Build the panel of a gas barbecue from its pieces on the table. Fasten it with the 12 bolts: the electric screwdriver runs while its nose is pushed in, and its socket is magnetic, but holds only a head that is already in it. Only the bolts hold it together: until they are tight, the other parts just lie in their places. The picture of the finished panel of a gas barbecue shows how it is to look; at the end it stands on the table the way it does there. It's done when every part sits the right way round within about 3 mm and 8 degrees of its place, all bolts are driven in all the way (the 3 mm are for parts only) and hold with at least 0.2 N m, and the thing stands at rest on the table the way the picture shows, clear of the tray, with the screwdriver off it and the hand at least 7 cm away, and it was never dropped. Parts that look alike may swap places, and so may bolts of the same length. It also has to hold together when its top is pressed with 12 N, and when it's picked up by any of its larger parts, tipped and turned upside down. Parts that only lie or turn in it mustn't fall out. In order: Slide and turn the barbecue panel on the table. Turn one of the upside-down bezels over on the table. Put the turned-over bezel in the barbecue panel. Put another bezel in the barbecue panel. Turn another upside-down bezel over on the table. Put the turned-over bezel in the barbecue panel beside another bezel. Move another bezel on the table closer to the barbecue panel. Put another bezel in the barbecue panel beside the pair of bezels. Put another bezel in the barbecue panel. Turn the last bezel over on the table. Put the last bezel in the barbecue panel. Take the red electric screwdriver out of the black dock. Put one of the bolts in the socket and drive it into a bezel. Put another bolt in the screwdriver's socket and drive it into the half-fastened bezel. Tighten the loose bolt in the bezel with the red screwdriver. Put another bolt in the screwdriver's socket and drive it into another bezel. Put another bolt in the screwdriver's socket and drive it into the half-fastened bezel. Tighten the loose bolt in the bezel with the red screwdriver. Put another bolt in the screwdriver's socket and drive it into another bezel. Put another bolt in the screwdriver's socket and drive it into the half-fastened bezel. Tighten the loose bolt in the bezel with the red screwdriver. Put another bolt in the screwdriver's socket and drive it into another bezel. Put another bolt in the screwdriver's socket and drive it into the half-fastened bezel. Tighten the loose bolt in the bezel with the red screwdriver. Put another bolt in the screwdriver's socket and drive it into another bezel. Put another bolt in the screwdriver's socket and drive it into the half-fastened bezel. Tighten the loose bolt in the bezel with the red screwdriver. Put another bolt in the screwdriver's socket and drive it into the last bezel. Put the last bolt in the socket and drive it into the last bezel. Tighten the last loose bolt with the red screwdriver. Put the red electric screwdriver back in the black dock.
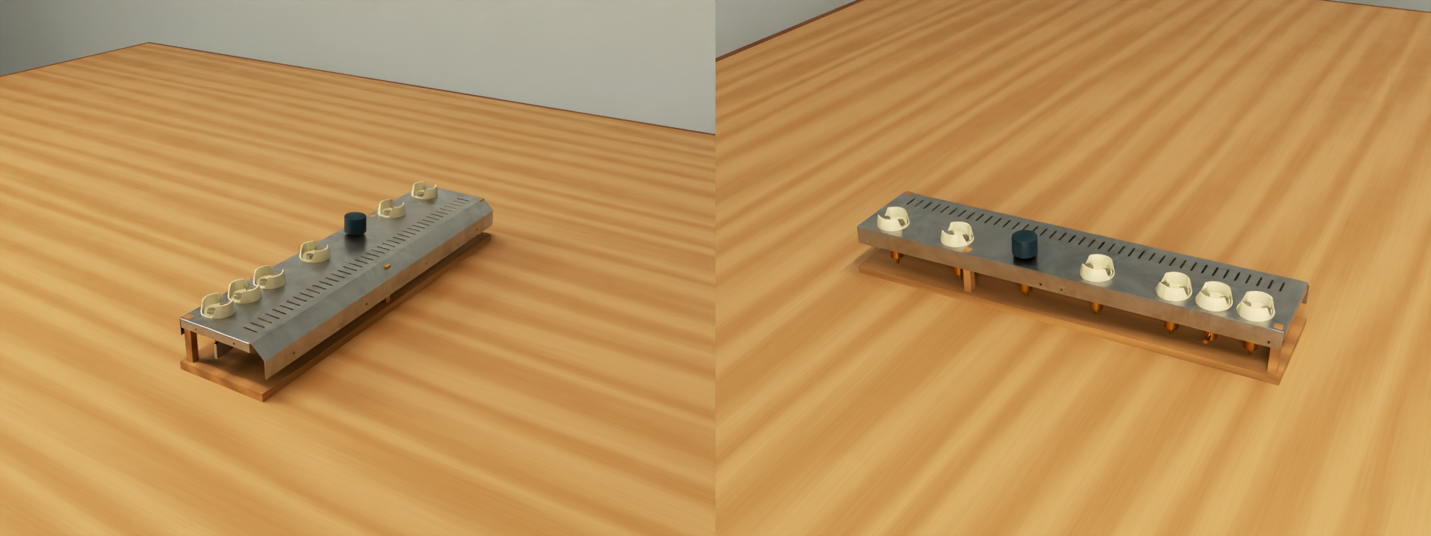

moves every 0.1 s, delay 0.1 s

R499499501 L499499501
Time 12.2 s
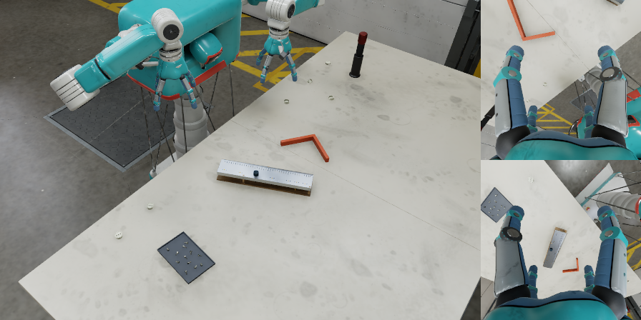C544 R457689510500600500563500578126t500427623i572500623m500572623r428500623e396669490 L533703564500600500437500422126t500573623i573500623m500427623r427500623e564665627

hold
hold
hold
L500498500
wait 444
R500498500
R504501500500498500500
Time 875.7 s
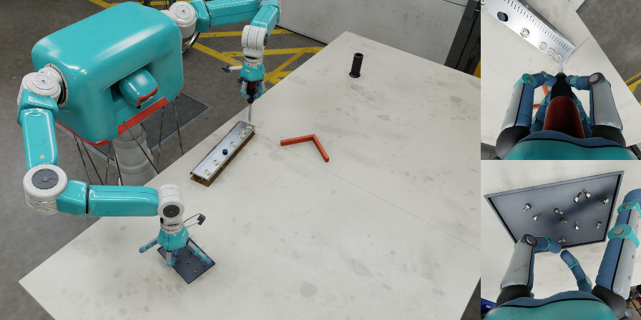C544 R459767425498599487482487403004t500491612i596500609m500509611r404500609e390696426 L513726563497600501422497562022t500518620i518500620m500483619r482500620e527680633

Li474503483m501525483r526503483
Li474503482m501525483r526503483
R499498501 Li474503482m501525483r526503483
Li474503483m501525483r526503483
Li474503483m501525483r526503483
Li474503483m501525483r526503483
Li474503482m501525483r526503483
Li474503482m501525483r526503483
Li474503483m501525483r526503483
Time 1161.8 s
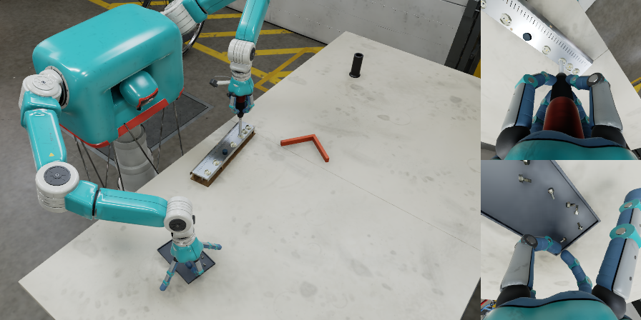C544 R471767416509599490566486426004t500491611i596500608m500509611r407500611e396696428 L504730548499600500422499562022t500519621i518500621m500483621r482500621e519638608

L500501500i470503478m497528480r532503478
L499501500i470503478m497528480r532503478
L499500501i470503478m497528480r532503478
L500500501i470503478m497528480r532503478
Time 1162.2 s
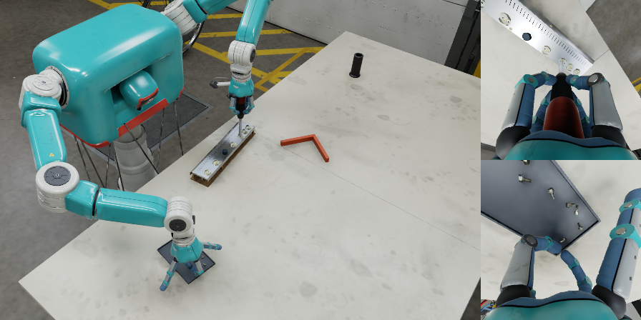C544 R471767416509599490566486426004t500491611i596500608m500509611r407500611e396696428 L504732548499600500422499562022t500519621i518500621m500483621r482500621e519639607

L500500501i470503478m497528480r532503478
Li470503478m497528480r532503478
L499499500i470503478m497528480r532503478
L499500500i470503478m497528480r532503478
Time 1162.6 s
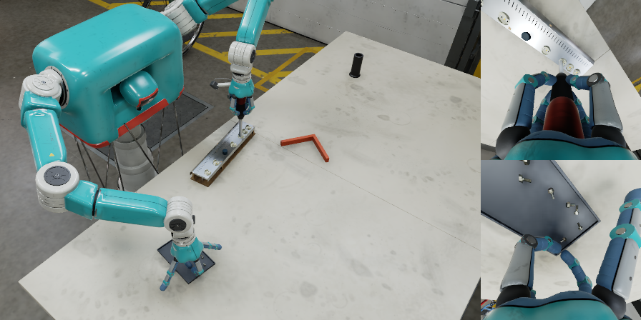C544 R471767416509599490566486426004t500491611i596500608m500509611r407500611e396696428 L504732548499600500422499562022t500519621i518500621m500483621r482500621e520639607

Li470503478m497528480r532503478
Li470503478m497528481r532503478
Li470503478m497528481r532503478
Li470503478m497528481r532503478
Li470503478m497528481r532503478
Li470503478m497528481r532503478
Li470503478m497528481r532503478
Li470503478m497528481r532504478
Li470503478m497528481r532504478
Li470503478m497528481r532504478
Li470503478m497528481r532504478
Li470503478m497528481r532504478
Li470504478m497528481r532504478
Li470504478m497528481r532504478
Li470504478m497528481r532504478
Li470504478m497528481r532504478
Li470504478m497528481r532504478
Li470504478m497528481r532504478
Li470504478m497528481r532504478
Li470504478m497528481r532504478
Li470504478m497528481r532504478
Li470504478m497528481r532504478
Li470504478m497528481r532504478
Li470504478m497528481r532504478
Li470504478m497528481r532504478
Li470504478m497528481r532504478
Li470504478m497528481r532504478
Li470504478m497528481r532504478
Li470504478m497528481r532504478
Li470504478m497528481r532504478
Li470504478m497528481r532504478
Li470504478m497528481r532504478
Li470504478m497528481r532504478
Li470504478m497528481r532504478
Li470504478m497528480r532504477
Li470504478m497528480r532504477
Li470504478m497528481r532504478
Li470504478m497528481r532504478
Li470504478m497528481r532504478
Li470504478m497528481r532504478
Li470504478m497528480r532504477
Li470504478m497528480r532504477
Li470504478m497528481r532504478
Li470504478m497528481r532504478
Li470504478m497528481r532504478
Li470504478m497528481r532504478
L499500501i470504478m497528480r532504477
Li470504478m497528480r532504477
L498499502i470504478m497528481r532504478
L497499502i470504478m497528481r532504478
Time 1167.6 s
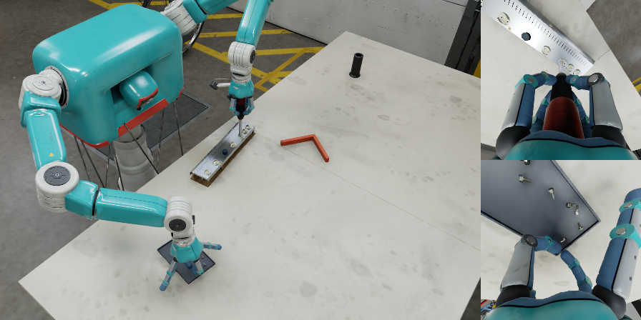C544 R471767416509599490566486426004t500491611i596500608m500509611r407500611e396696428 L504733548499600500422499562022t500519621i518500621m500483621r482500621e520639607

Li470504478m497528480r532504477
Li470504478m497528480r532504477
Li470504478m497528480r532504477
Li470504479m497528481r532504478
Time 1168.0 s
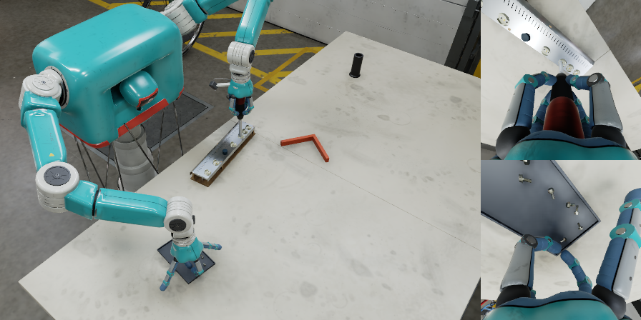C544 R471767416509599490566486426004t500491611i596500608m500509611r407500611e396696428 L504733549500600500422500562022t500519621i518500621m500483621r482500621e520639607

L500499500i470504479m497528481r532504478
L501499500i470504478m497528480r532504477
Li470504478m497528480r532504477
Li470504478m497528481r532504478
Li470504478m497528481r532504478
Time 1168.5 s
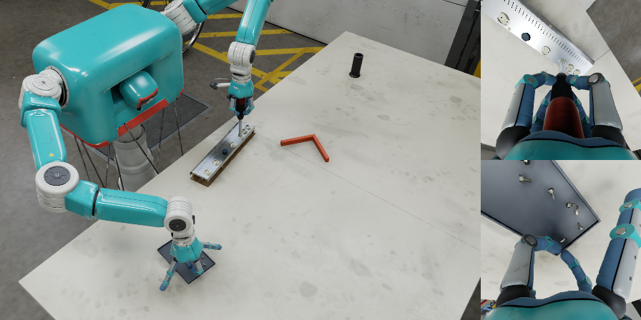C544 R471767416509599490566486426004t500491611i596500608m500509611r407500611e396696428 L504733548499600500422499562022t500519621i518500621m500483621r482500621e520639607

Li470504479m497528481r532504478
Li470504478m497528480r532504477
Li470504478m497528480r532504477
Li470504478m497528481r532504478
Li470504478m497528481r532504478
Li470504479m497528481r532504478
Li470504478m497528480r532504477
Li470504478m497528480r532504477
Li470504478m497528481r532504478
Li470504478m497528481r532504478
Li470504478m497528481r532504478
Li470504478m497528480r532504477
Li470504478m497528480r532504477
Li470504478m497528481r532504477
Li470504478m497528481r532504478
Li470504478m497528481r532504478
Li470504478m497528481r532504477
Li470504478m497528481r532504477
Li470504478m497528481r532504477
Li470504478m497528481r532504478
Li470504478m497528481r532504478
Li470504478m497528481r532504477
Li470504478m497528481r532504477
Li470504478m497528481r532504477
Li470504478m497528481r532504477
Li470504478m497528481r532504477
Li470504478m497528481r532504477
Li470504478m497528481r532504477
Li470504478m497528481r532504477
Li470504478m497528481r532504477
Li470504478m497528481r532504477
Li470504478m497528481r532504477
Li470504478m497528481r532504477
Li470504478m497528481r532504477
Li470504478m497528481r532504477
Li470504478m497528481r532504477
Li470504478m497528481r532504477
Li470504478m497528481r532504477
Li470504478m497528481r532504477
Li470504478m497528481r532504477
Li470504478m497528481r532504477
Li470504478m497528481r532504477
Li470504478m497528481r532504477
L499501501i470504478m497528481r532504477e500498497
L499502501i470504478m497528481r532504477
L498502500i470504478m497528481r532504477
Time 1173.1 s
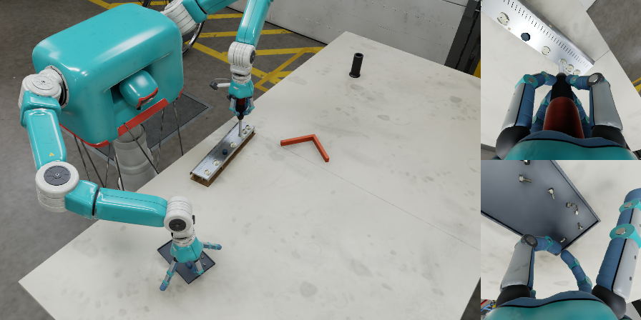C544 R471767416509599490566486426004t500491611i596500608m500509611r407500611e396696428 L504733548499600500422499562022t500519621i518500621m500483621r482500621e520639607

L499502500i470504478m497528481r532504477
Li470504478m497528481r532504477
L499501501i470504478m497528481r532504477
Li470504478m497528481r532504477
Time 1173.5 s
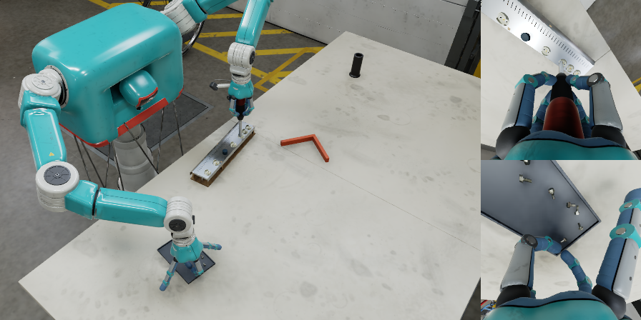C544 R471767416509599490566486426004t500491611i596500608m500509611r407500611e396696428 L504733548499600500422499562022t500519621i518500621m500483621r482500621e520639606

Li470504478m497528481r532504477
Li470504478m497528481r532504477
Li470504478m497528481r532504477
Li470504478m497528481r532504477
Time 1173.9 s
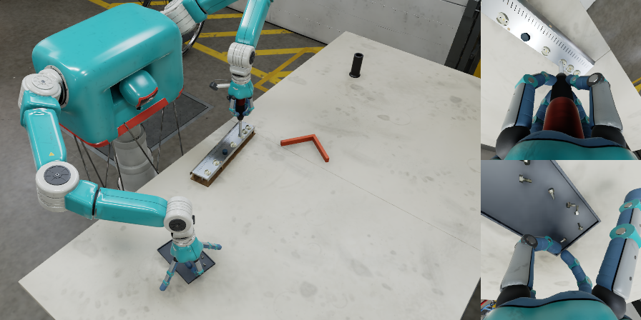C544 R471767416509599490566486426004t500491611i596500608m500509611r407500611e396696428 L504733548499600500422499562022t500519621i518500621m500483621r482500621e520639606

Li470504478m497528481r532504477
Lt499479487i470504478m497528481r532504477
Lt499479487i470504478m497528481r532504477
Lt499479487i470504478m497528481r532504477
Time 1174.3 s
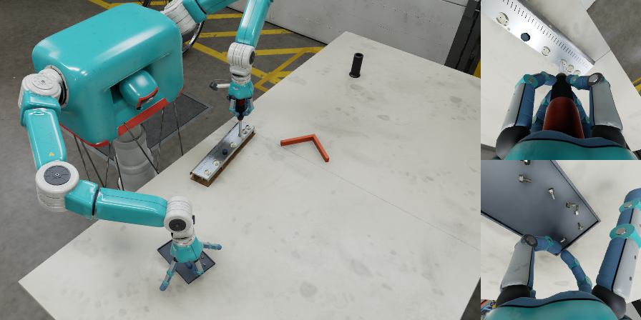C544 R471767416509599490566486426004t500491611i596500608m500509611r407500611e396696428 L504733548499600500422499562022t500519621i518500621m500483621r482500621e520639606

Lt499479487i470504478m497528481r532504477
Lt499479487i470504478m497528481r532504477
Lt499479487i470504478m497528481r532504477
Lt499479487i470504478m497528481r532504477
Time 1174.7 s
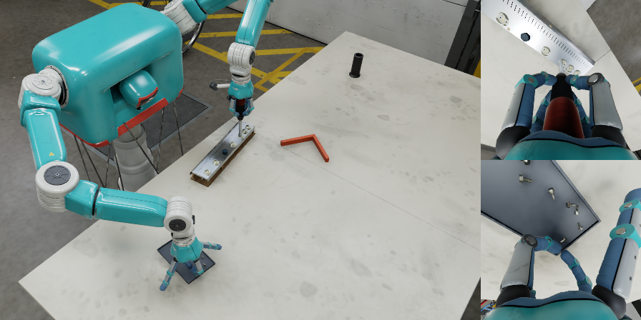C544 R471767416509599490566486426004t500491611i596500608m500509611r407500611e396696428 L504733548499600500422499562022t500519621i518500621m500483621r482500621e520639606

Lt499479487i470504478m497528481r532504477
Lt499479487i470504478m497528481r532504477
L499499501t499479487i470504478m497528481r532504477
L500498501t499479487i470504478m497528481r532504477
Lt499479487i470504478m497528481r532504477
L499499500t499479487i470504478m497528481r532504477
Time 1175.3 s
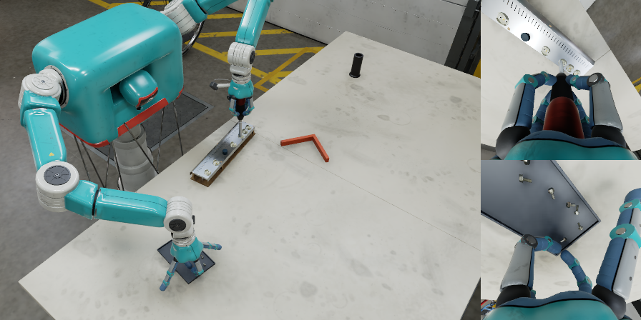C544 R471767416509599490566486426004t500491611i596500608m500509611r407500611e396696428 L504733548499600500422499562022t500519621i518500621m500483621r482500621e520639606

Lt499479487i470504478m497528481r532504477
Lt499479487i470504478m497528481r532504477
Lt499479487i470504478m497528481r532504477
Lt499479487i470504478m497528481r532504477
Lt499479487i470504478m497528481r532504477
Lt499479487i470504478m497528481r532504477
Li470504479m497528481r532504478
Li470504479m497528481r532504478
Lt499479487i470504478m497528481r532504477
Lt499479487i470504478m497528481r532504477
Lt499479487i470504478m497528481r532504477
Li470504479m497528481r532504478
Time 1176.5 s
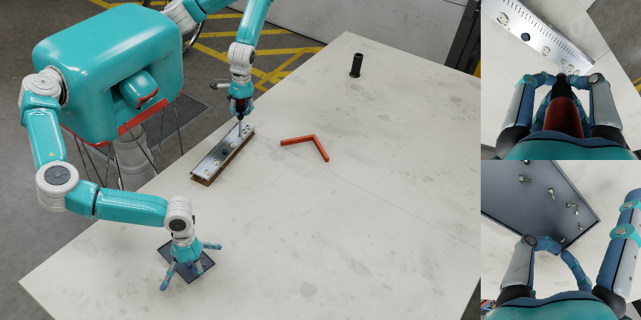C544 R471767416509599490566486426004t500491611i596500608m500509611r407500611e396696428 L504733548499600500422499562022t500519621i518500621m500483621r482500621e520639606

Li470504479m497528481r532504478
Lt499479487i470504478m497528481r532504477
Lt499479487i470504478m497528481r532504477
Lt499479487i470504478m497528481r532504477
Li470504479m497528481r532504478
Li470504479m497528481r532504478
Lt499479487i470504478m497528481r532504477
Lt499479487i470504478m497528481r532504477
Lt499479487i470504478m497528481r532504477
Lt499479487i470504479m497528481r532504477
Lt499479487i470504479m497528481r532504477
Lt499479487i470504478m497528481r532504477
Lt499479487i470504478m497528481r532504477
Lt499479487i470504479m497528481r532504477
Lt499479487i470504479m497528481r532504477
Lt499479487i470504479m497528481r532504477
Lt499479487i470504478m497528481r532504477
Lt499479487i470504478m497528481r532504477
Lt499479487i470504479m497528481r532504477
Lt499479487i470504479m497528481r532504477
Lt499479487i470504479m496528481r532504477
Lt499479487i470504478m496528481r532504477
Lt499479487i470504478m496528481r532504477
Lt499479487i470504479m496528481r532504477
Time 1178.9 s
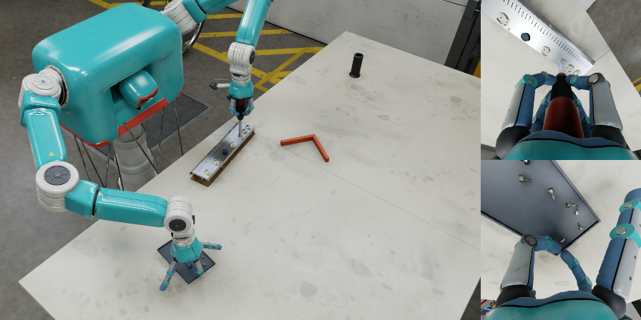C544 R471767416509599490566486426004t500491611i596500608m500509611r407500611e396696428 L504733548499600500422499562022t500519621i518500621m500483621r482500621e520639606

Lt499479487i470504479m496528481r532504477
Lt499479487i470504479m496528481r532504477
Lt499479487i470504479m496528481r532504477
Lt499479487i470504479m496528481r532504477
Lt499479487i470504479m496528481r532504477
Lt499479487i470504479m496528481r532504477
Lt499479487i470504479m496528481r532504477
Lt499479487i470504479m496528481r532504477
Lt499479487i470504479m496528481r532504477
Lt499479487i470504479m496528481r532504477
Lt499479487i470504479m496528481r532504477
Lt499479487i470504479m496528481r532504477
Lt499479487i470504479m496528481r532504477
Lt499479487i470504479m496528481r532504477
Lt499479487i470504479m496528481r532504477
Lt499479487i470504479m496528481r532504477
Lt499479487i470504479m496528481r532504477
Lt499479487i470504479m496528481r532504477
Lt499479487i470504479m496528481r532504477
Lt499479487i470504479m496528481r532504477
Lt499479487i470504479m496528481r532504477
Lt499479487i470504479m496528481r532504477
Lt499479487i470504479m496528481r532504477
Lt499479487i470504479m496528481r532504477
Li470504479m496528481r532504477
Li470504479m496528481r532504477
Li470504479m496528481r532504477
Li470504479m496528481r532504477
Li470504479m496528481r532504477
Li470504479m496528481r532504477
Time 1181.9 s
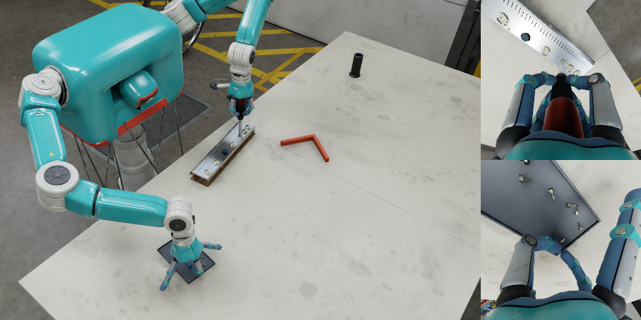C544 R471767416509599490566486426004t500491611i596500608m500509611r407500611e396696428 L504733548499600500422499562022t500519621i518500621m500483621r482500621e520639606

Li470504479m496528481r532504477
Li470504479m496528481r532504477
Li470504479m496528481r532504477
Li470504479m496528481r532504477
Li470504479m496528481r532504477
Li470504479m496528481r532504477
Li470504479m496528481r532504477
Li470504479m496528481r532504477
Li470504479m496528481r532504477
Li470504479m496528481r532504477
Li470504479m496528481r532504477
Li470504479m496528481r532504477
Li470504479m496528481r532504477
Li470504479m496528481r532504477
Li470504479m496528481r532504477
Li470504479m496528481r532504477
Li470504479m496528481r532504477
Li470504479m496528481r532504477
Li470504479m496528481r532504477
Li470504479m496528481r532504477
Li470504479m496528481r532504477
Li470504479m496528481r532504477
Li470504479m496528481r532504477
Li470504479m496528481r532504477
Li470504479m496528481r532504477
Li470504479m496528481r532504477
Li470504479m496528481r532504477
R500501500500501500500 Li470504479m496528481r532504477
R500506498500503500500 L500499501499500501500i470504479m496528481r532504477
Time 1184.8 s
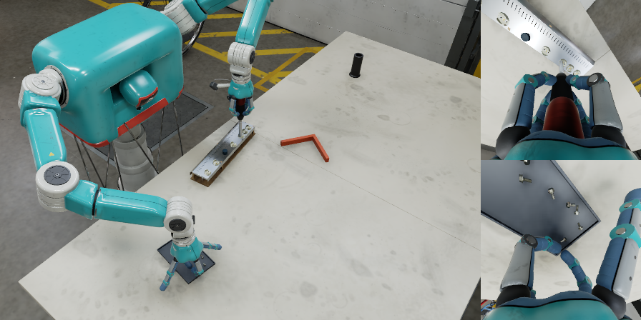C544 R471767416509599490565486426004t500491611i596500608m500509611r407500611e396696428 L504733548499600500422499562022t500519621i518500621m500483621r482500621e520639606

R500510498500503500500 L501499503498500502500i470504479m496528481r532504477
R500509499 L503499504497500504500i471504479m496528481r532504477
R500506501 L506500506495500506500i470504479m496528481r532504477
R499504501 L509501509492500509500i470504479m496528481r532504477
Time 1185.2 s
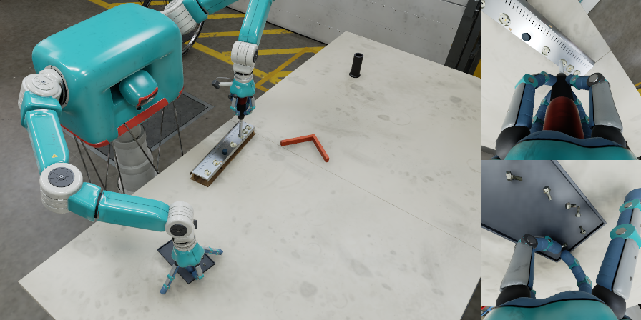C544 R472772416509599490563487424004t500491611i596500608m500509611r407500611e398698429 L505733549495600497422498562022t500519621i518500621m500483621r482500621e520640610

R500503502 L511501511491500510500i470504479m496528481r532504477
R502503503t500499501 L512502511490500511500i471504479m496528481r532504477
R504502504t500498501 L511504510491500511500i470504479m496528481r532504477
R505502504 L510505510491500510500i470504479m496528481r532504477
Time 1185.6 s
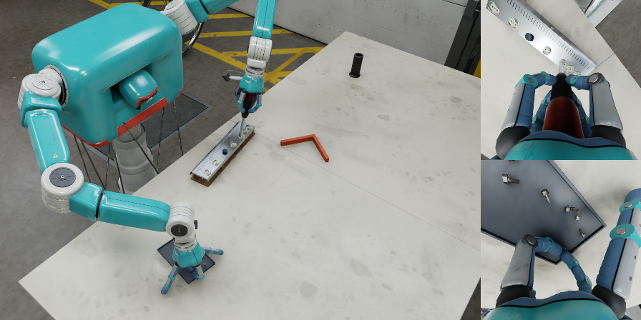C544 R472772416509599490563486424001t500493610i596500608m500507610r407500611e398699429 L509734553480597483422495563022t500519621i518500621m500483621r482500621e522647624

R503502504t500497502m500502502 L509504509492500509500i470504479m496528481r532504477
R499502505t500497503m500503503 L507503506495500507500i470504479m496528481r532504477
R497502506501500501500 L504502503497500504500i470504479m496528481r532504477
R497502505502500502500t500496504m500503503 Li470504479m496528481r532504477
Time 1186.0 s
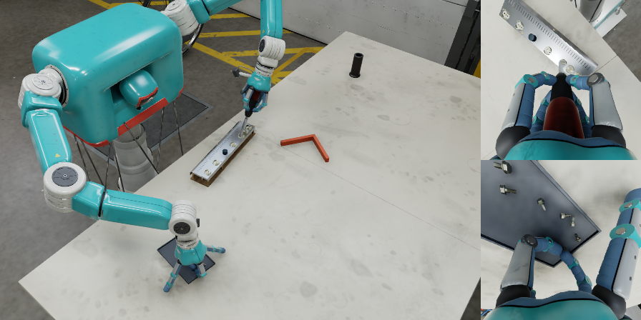C544 R473772418509599490563486424002t500493609i596500608m500508610r406500611e399699430 L513735556469591474423492563022t500519621i518500621m500483621r482500621e521653634

R497502506502500502500 L500499501i470504479m496528481r532504477
R497502506502500502500 L500498500i470504479m496528481r532504477
R496502507503500503500t500495504 L500495500i470504479m496528481r532504477
R496503507504500504500t500495504 L500491501i470504479m496528481r532504477
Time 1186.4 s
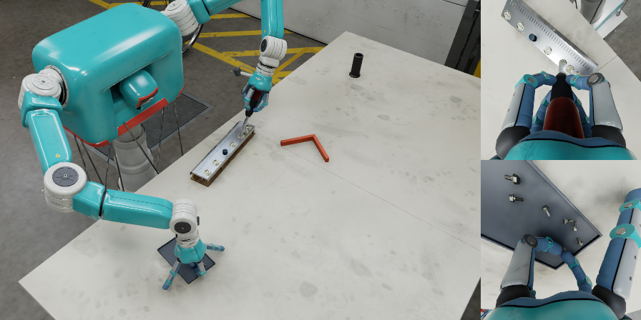C544 R472772420506599492563490423004t500492610i596500608m500509611r406500611e399699430 L513735557468591473423492563022t500519621i518500621m500483621r482500621e521654635

R496503507505500504500t500495504 L501485501500500500500i470504479m496528481r532504477
R495503507506500504500 L503480500i470504479m496528481r532504477
R496505505505500504500 L504476495499500502500i470504479m496528481r532504477e497493501
R497510504t500496504 L505476487497501504500i470504479m496528481r532504477
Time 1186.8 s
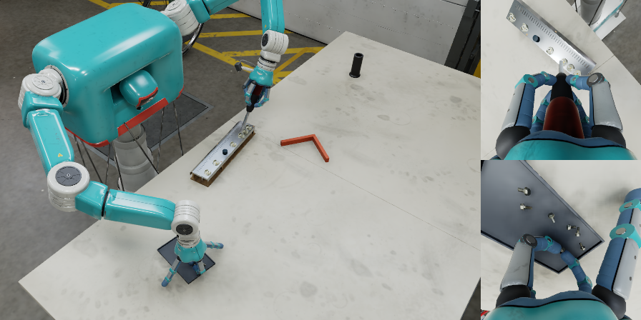C544 R471772422501600499563499423005t500491611i596500608m500509611r406500611e401699431 L514729557468591473423492563022t500519621i518500621m500483621r482500621e520653637

R497513504t500503502m500496501 L505478478495501505500i470504479m496528481r532504477
Rt500504501m500496501 L506481470493500507500i470504479m496528481r532504477
R498512503t500499501m500500501 L507484463492500509500i470504479m496528481r532504477
R499512503t500501499i498500502m500497498r499500499 L507488460492500510500i470504479m496528481r532504477
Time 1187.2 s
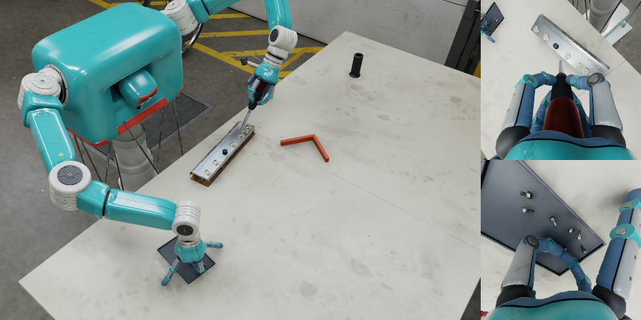C544 R471773423501600500563500423000t500495609i596500608m500506609r406500611e402700431 L516721546460585465424490565022t500519621i518500621m500483621r482500621e522652632

Ri496500503m500496498r501500501 L506490459492500510500i470504479m496528481r532504477e510508471
R499510503t500502500i495500504r502500502 L505492459491500509500i471504479m496528481r532504477
R500510503t500503500i495500504m500494498r503500503 L505494460491499509500i471504479m496528481r532504477e510521474
R500510504i495500504r504500503 L505497463492499508500i471504479m496528481r532504477e511528478
